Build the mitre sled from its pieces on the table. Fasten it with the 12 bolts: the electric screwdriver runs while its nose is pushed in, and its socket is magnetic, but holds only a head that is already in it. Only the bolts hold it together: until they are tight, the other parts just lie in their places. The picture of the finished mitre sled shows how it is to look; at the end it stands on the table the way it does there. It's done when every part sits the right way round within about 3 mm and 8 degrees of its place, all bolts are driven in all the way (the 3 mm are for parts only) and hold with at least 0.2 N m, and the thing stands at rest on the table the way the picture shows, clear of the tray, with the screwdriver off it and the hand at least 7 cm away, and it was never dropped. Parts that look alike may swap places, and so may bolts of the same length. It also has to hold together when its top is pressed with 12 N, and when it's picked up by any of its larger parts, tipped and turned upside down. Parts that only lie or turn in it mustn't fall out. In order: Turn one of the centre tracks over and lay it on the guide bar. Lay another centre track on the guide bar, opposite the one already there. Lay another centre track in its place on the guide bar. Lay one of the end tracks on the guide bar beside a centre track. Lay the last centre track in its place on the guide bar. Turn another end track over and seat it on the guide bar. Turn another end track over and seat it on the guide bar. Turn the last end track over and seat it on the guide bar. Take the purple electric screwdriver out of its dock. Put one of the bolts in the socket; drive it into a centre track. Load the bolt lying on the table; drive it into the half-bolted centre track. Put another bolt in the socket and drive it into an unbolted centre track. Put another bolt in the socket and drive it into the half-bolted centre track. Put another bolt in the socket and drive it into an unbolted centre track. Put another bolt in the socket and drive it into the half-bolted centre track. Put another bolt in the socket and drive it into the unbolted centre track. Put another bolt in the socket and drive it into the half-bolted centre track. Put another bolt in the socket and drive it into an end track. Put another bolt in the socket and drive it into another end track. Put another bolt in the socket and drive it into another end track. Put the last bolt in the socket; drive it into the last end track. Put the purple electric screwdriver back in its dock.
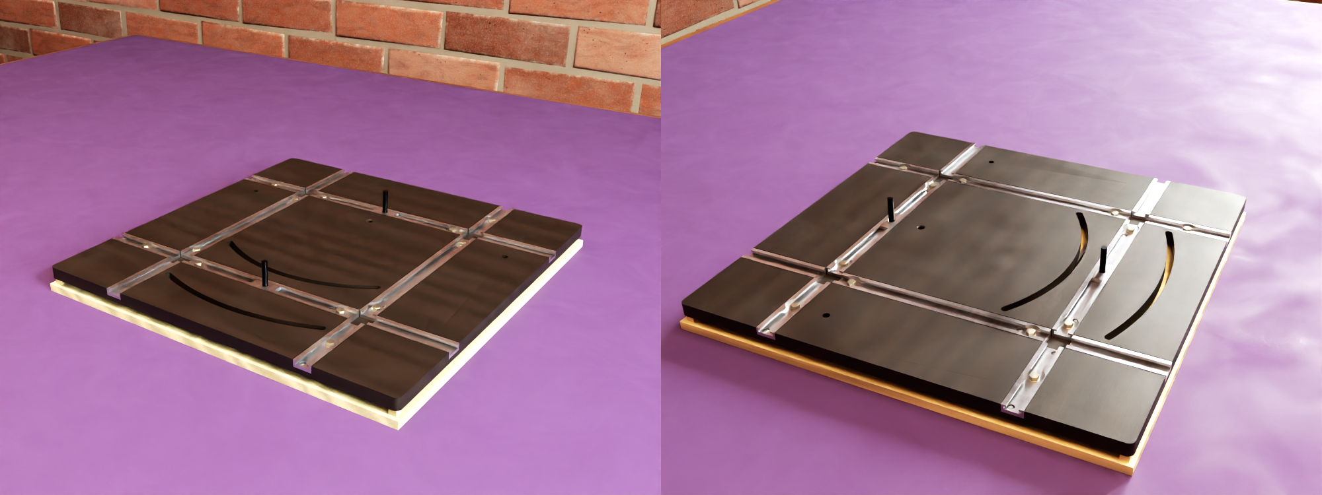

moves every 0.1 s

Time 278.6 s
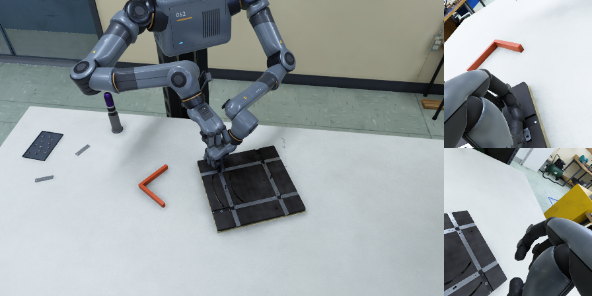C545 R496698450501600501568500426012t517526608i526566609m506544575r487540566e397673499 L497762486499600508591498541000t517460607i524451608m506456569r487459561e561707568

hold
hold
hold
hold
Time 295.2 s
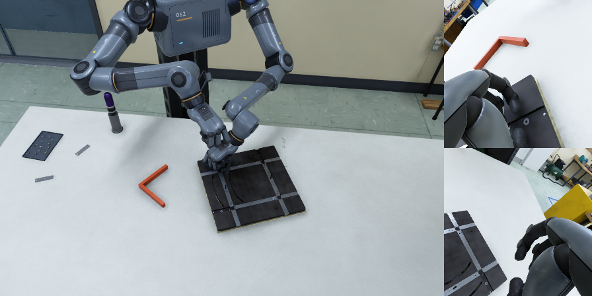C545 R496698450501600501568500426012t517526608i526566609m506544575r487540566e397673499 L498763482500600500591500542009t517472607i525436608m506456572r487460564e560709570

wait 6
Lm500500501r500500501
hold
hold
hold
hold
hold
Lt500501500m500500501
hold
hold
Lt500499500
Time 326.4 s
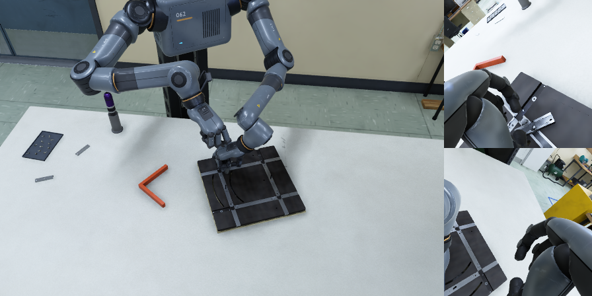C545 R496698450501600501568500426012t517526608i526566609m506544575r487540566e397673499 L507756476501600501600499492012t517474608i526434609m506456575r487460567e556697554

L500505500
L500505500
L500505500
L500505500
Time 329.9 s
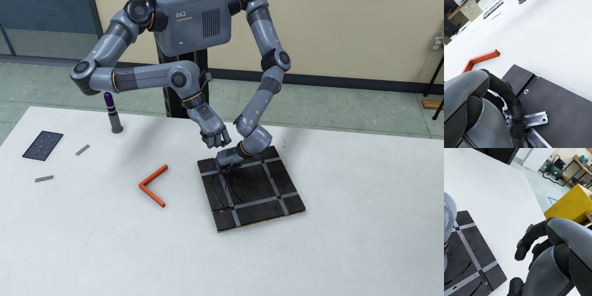C545 R496698450501600501568500426012t517526608i526566609m506544575r487540566e397673499 L507763476501600501600499492000t517466607i525446608m506456571r487460563e554698554

Lt501499500
hold
hold
Lt500499500i500501500
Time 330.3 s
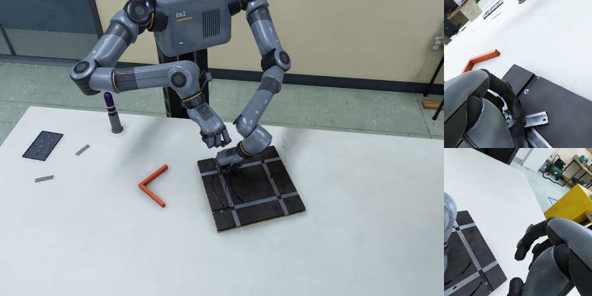C545 R496698450501600501568500426012t517526608i526566609m506544575r487540566e397673499 L507763476501600501600499492000t518466607i525446608m506456571r487460563e554698554

hold
hold
hold
L501500500t500499500
L501499500
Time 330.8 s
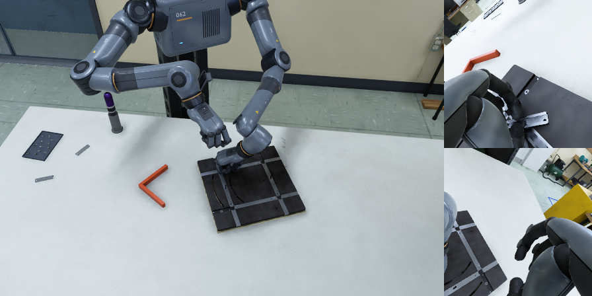C545 R496698450501600501568500426012t517526608i526566609m506544575r487540566e397673499 L507762476501600501600499492000t517465607i525447608m506456571r487460563e554698554

L500497501500499501500
L498494502500496501500t500499500i500501500
L496491503500493500500
L492490504500489500500
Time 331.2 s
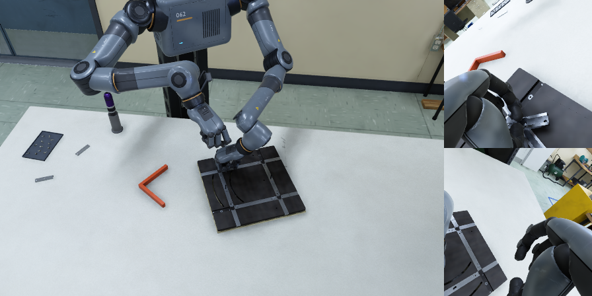C545 R496698450501600501568500426012t517526608i526566609m506544575r487540566e397673499 L506760477501600501600499500000t517465607i524447608m506456571r487460563e556699556

L490488505500484500500t500499500i500501500
L487488507500481500500
L486488507499480500500
L487491507500481500500t500499500i500501500
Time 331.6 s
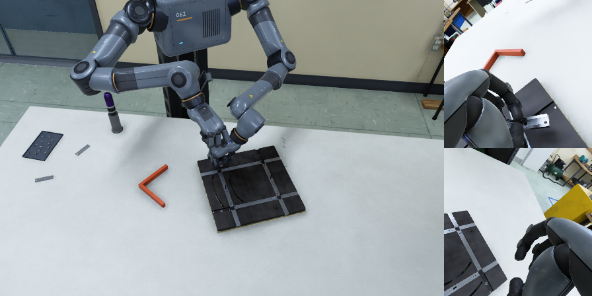C545 R496698450501600501568500426012t517526608i526566609m506544575r487540566e397673499 L500754480501600500596499528000t517464607i524448608m506456571r487460563e561704564

L490496506500484501500
L494502504500489501500
L497507503500494500500t501498500i500501500
L498508502
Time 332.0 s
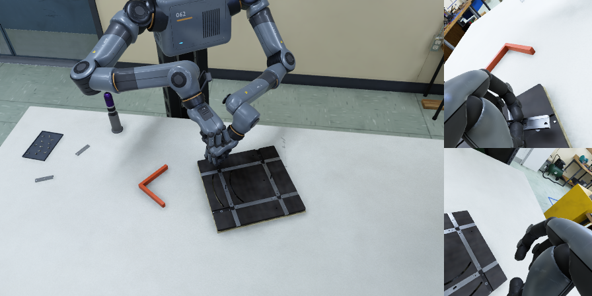C545 R496698450501600501568500426012t517526608i526566609m506544575r487540566e397673499 L498756482500600501591500542000t517464607i524448609m506456571r487460563e561707568

L499506501500499500500i500502499
L501504500
hold
Lt500499499
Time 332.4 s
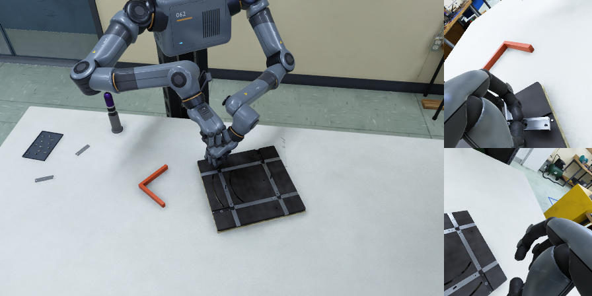C545 R496698450501600501568500426012t517526608i526566609m506544575r487540566e397673499 L498757482500600501591500543000t518463608i524449609m506456571r487460563e561708569

hold
hold
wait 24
L499500500
L499502499501500500500
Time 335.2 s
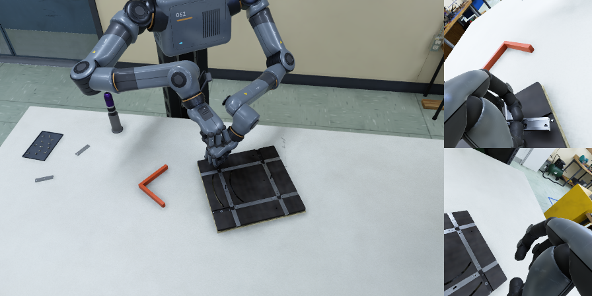C545 R496698450501600501568500426012t517526608i526566609m506544575r487540566e397673499 L498757482500600501591500542000t517463607i524449608m506456571r487460563e561708569

L499503498503501500500
L498503497504501501500
L498503497503500501500
L499504497502500501500
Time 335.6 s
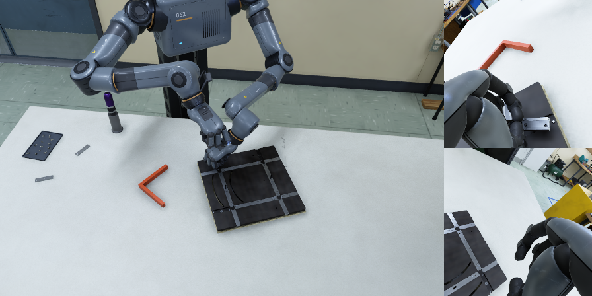C545 R496698450501600501568500426012t517526608i526566609m506544575r487540566e397673499 L497759481499600505591498542000t517463607i524449608m506456571r487460563e559707566

L499504498
L499505499501500500500
L499506500
L499506500
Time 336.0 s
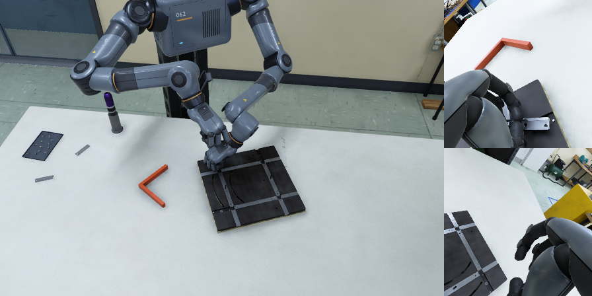C545 R496698450501600501568500426012t517526608i526566609m506544575r487540566e397673499 L497761480499600507591498542000t517463607i524449608m506456571r487460563e557707565

L500505501
L501503501
L501502501
hold
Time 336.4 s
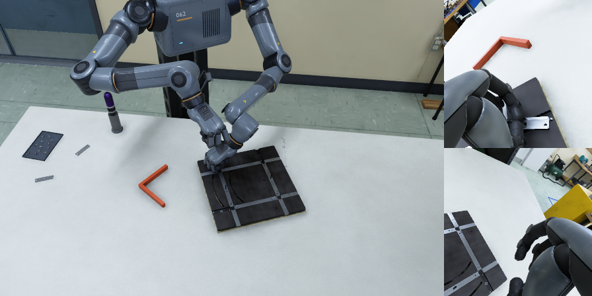C545 R496698450501600501568500426012t517526608i526566609m506544575r487540566e397673499 L497762480499600507591498542000t518462606i524450608m506456571r487460563e557707566

L500500500
hold
hold
hold
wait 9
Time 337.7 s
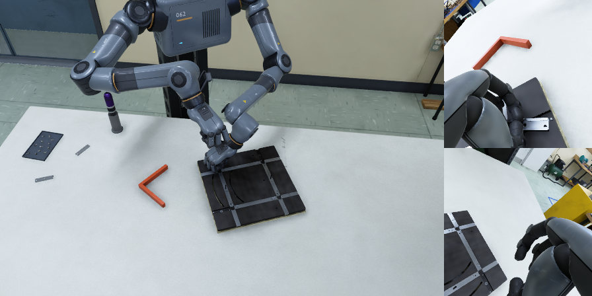C545 R496698450501600501568500426012t517526608i526566609m506544575r487540566e397673499 L497762480499600507591498542000t518462606i524450608m506456571r487460563e557707565

hold
hold
hold
hold
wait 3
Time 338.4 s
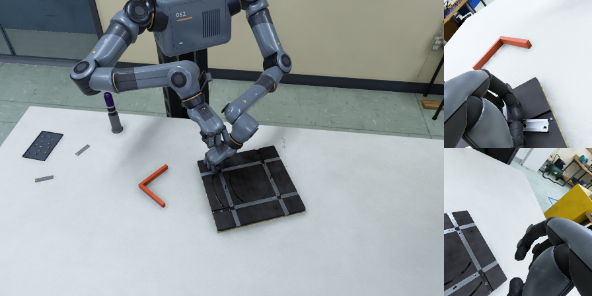C545 R496698450501600501568500426012t517526608i526566609m506544575r487540566e397673499 L497762480499600507591498542000t518462606i524450608m506456571r487460563e557707565

hold
hold
hold
hold
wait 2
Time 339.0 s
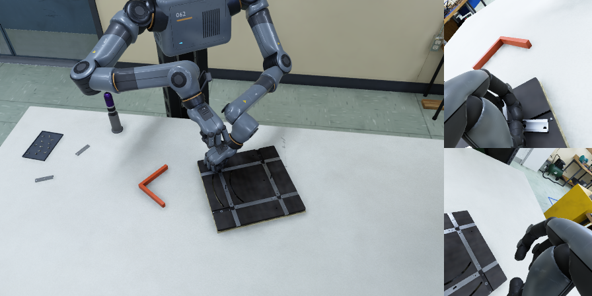C545 R496698450501600501568500426012t517526608i526566609m506544575r487540566e397673499 L497762480499600507591498542000t518462606i524450608m506456571r487460563e557707565

hold
hold
hold
hold
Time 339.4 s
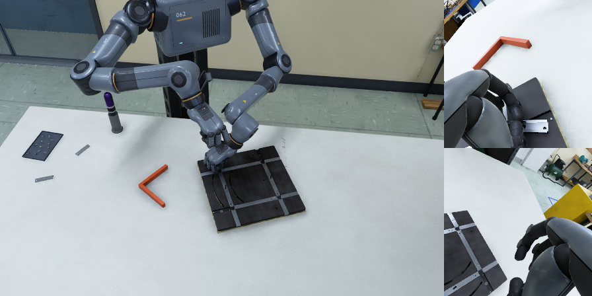C545 R496698450501600501568500426012t517526608i526566609m506544575r487540566e397673499 L497762480499600507591498542000t518462606i524450608m506456571r487460563e557707565

hold
hold
hold
hold
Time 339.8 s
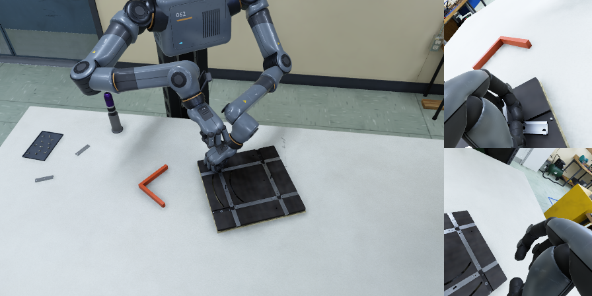C545 R496698450501600501568500426012t517526608i526566609m506544575r487540566e397673499 L497762480499600507591498542000t517462606i524450608m506456571r487460563e557707565

hold
hold
hold
hold
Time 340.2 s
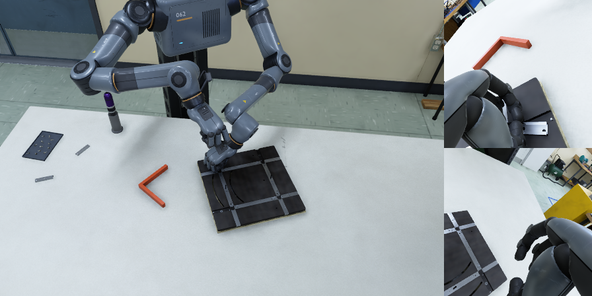C545 R496698450501600501568500426012t517526608i526566609m506544575r487540566e397673499 L497762480499600507591498542000t518462606i524450608m506456571r487460563e557707565

hold
hold
L500500500
hold
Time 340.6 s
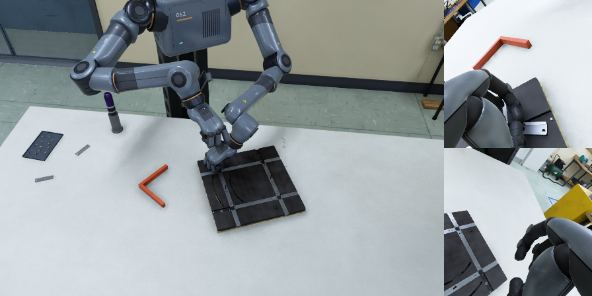C545 R496698450501600501568500426012t517526608i526566609m506544575r487540566e397673499 L497762480499600507591498542000t517462606i524450608m506456571r487460563e557707565

hold
hold
hold
hold
